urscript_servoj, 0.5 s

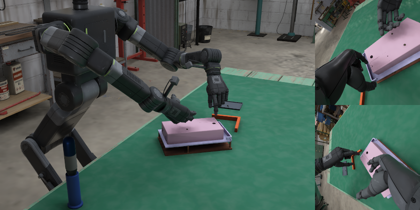R joints 99 31 -136 91 -145 -20 -12, 485 -3 171, -31 94 -17, 77 14 -62, 79, tips 15 -6 124, 19 100 126, 4 76 122, -12 63 116, -22 48 98. L joints 48 28 -39 85 59 -72 -19, 555 136 121, 0 0 -100, -64 77 0, 40, tips 15 -9 124, 16 -84 126, 6 -44 74, -10 -40 66, -21 -39 59. Torso joints 312. Base. Camera 1081 -1256 719, -46 81 -37, 87 49 -1
servoj([1.7355, 0.5402, -2.3682, 1.5940, -2.5356, -0.3494, -0.2096]) # right
rq_move(46) # right
set_thumb([0.015, -0.006, 0.124]) # right
set_index([0.019, 0.100, 0.126]) # right
set_middle([0.004, 0.076, 0.122]) # right
set_ring([-0.012, 0.063, 0.116]) # right
set_little([-0.022, 0.048, 0.098]) # right
servoj([0.8356, 0.4928, -0.6765, 1.4749, 1.0345, -1.2589, -0.3263]) # left
rq_move(150) # left
set_thumb([0.015, -0.009, 0.124]) # left
set_index([0.016, -0.084, 0.126]) # left
set_middle([0.006, -0.044, 0.074]) # left
set_ring([-0.010, -0.040, 0.066]) # left
set_little([-0.021, -0.039, 0.059]) # left
set_torso([0.312])
set_base([0.000, 0.000, 0.0000])

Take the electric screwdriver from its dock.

rq_move(0) # right
set_thumb([0.015, -0.012, 0.123]) # right
set_index([0.021, 0.106, 0.124]) # right
set_middle([0.004, 0.106, 0.126]) # right
set_ring([-0.013, 0.106, 0.122]) # right
set_little([-0.028, 0.104, 0.102]) # right
set_index([0.016, -0.085, 0.126]) # left
set_ring([-0.010, -0.040, 0.065]) # left
